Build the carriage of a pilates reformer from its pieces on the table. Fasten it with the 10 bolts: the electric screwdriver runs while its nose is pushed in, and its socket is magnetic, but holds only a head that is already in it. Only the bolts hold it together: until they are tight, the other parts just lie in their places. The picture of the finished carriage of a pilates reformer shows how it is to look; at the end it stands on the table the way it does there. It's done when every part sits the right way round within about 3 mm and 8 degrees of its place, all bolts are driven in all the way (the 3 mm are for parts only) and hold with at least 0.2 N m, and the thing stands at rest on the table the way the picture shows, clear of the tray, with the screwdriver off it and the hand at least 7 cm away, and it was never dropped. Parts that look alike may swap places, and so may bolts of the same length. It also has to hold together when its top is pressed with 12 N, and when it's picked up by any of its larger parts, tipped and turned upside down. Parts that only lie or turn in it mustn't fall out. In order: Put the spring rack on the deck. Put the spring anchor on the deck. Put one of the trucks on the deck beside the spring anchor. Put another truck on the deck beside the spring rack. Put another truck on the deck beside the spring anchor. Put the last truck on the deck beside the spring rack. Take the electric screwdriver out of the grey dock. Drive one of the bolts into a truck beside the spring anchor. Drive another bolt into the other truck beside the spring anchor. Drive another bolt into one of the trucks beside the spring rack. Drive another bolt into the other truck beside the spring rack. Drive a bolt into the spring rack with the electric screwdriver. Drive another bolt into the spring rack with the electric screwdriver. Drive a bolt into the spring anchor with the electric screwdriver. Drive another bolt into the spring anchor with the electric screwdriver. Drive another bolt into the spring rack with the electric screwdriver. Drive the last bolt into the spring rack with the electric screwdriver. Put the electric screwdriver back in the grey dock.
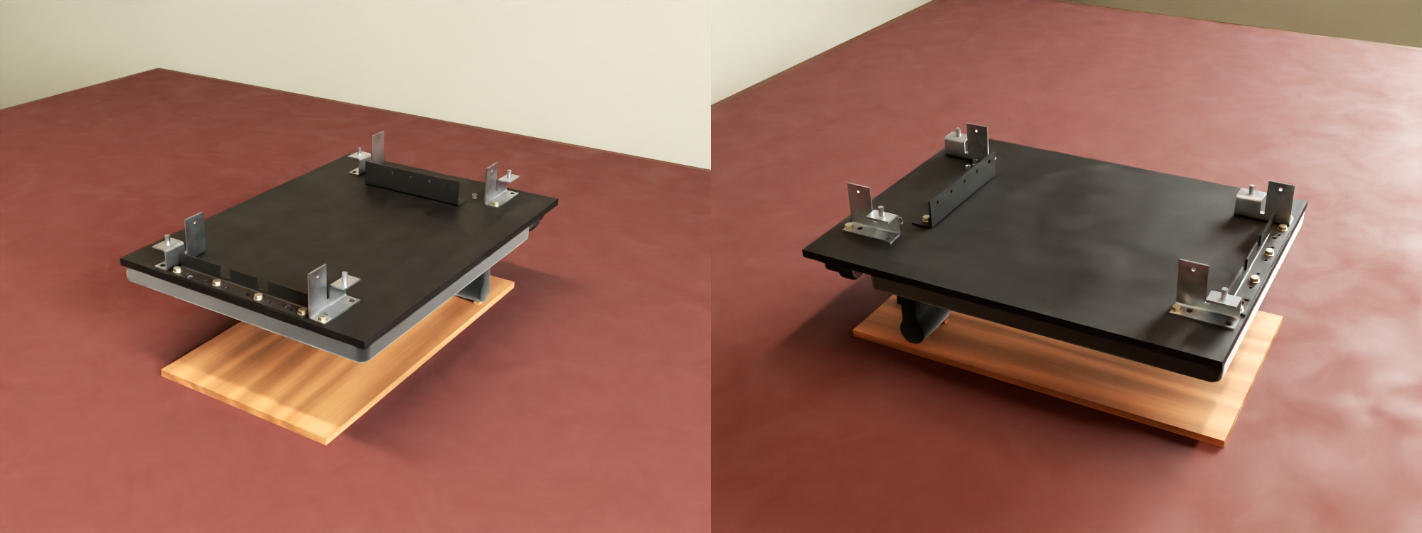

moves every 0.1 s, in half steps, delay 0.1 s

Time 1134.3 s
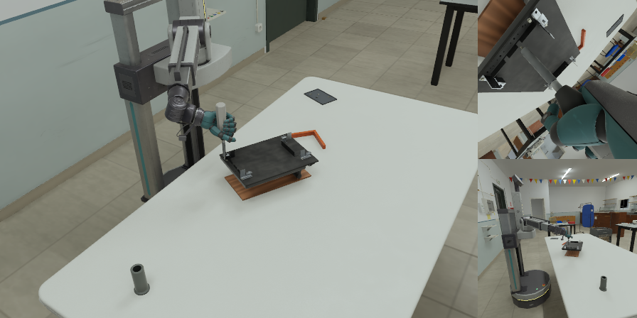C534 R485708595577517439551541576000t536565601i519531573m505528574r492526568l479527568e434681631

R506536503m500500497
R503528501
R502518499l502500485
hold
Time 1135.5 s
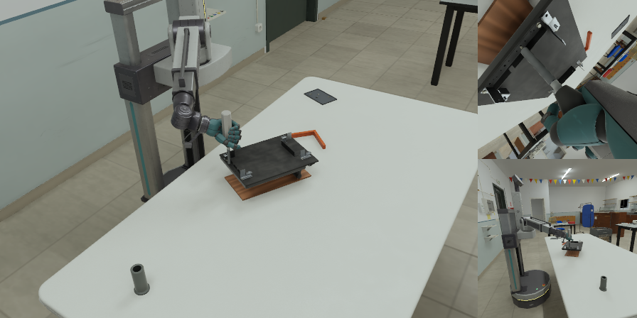C534 R488716596577517439551541576000t537565601i519531574m506529574r492526568l479527568e437688631

hold
hold
Ri500499493
hold
Rl504501485
Rm499500498
hold
Rl503501485
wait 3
Rm501500497
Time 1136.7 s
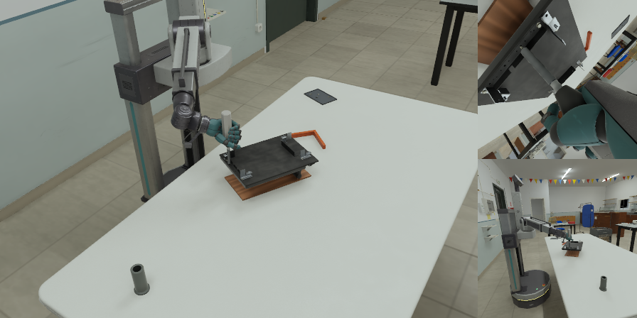C534 R488716596577517439551541576000t536565601i519531574m505529574r492526568l479527568e437688631

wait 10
Rr500500491
hold
hold
hold
Rl503501486
Rm500500497
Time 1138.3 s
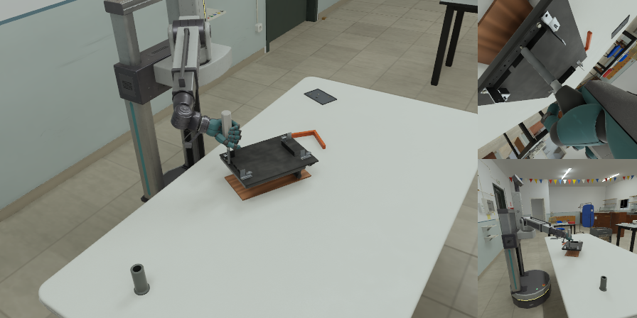C534 R488716596577517439551541576000t536565601i519531574m506529574r492526568l479527568e437688631

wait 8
Ri501499493
hold
Rr500501491
hold
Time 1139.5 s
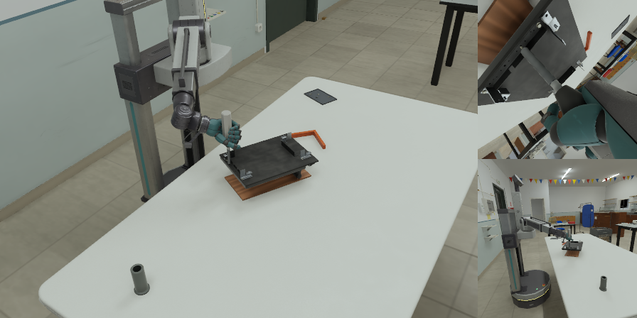C534 R488716596577517439551541576000t537565601i519531574m506529574r492526568l479527568e437688631

hold
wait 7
R503500501
R503502501
R505502501
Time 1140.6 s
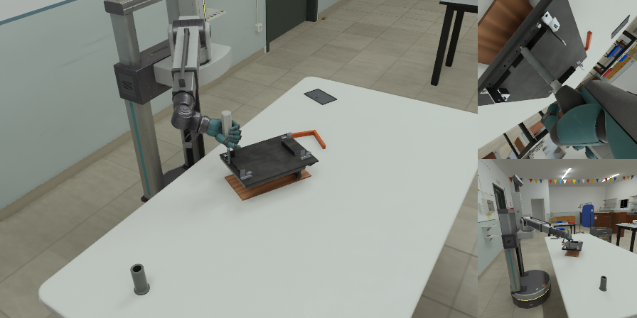C534 R488716596577517439551541576000t537565601i519531574m506529574r492526568l479527568e437688631

R508502502
R508502502
R505502501
hold
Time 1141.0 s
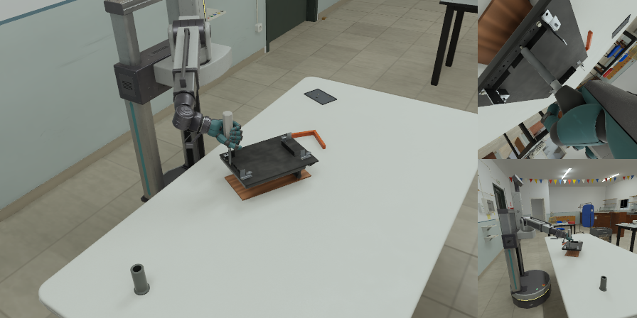C534 R489717596577517439551541576000t537565601i519532574m506529574r492526568l479527568e438689631

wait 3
Ri500498492m499500498
hold
Rl502501486
hold
hold
Rm501499497
Rt498506497l503501485
hold
hold
Rr501501491
R503502501l503501485
R503506501
R500506500m500500497
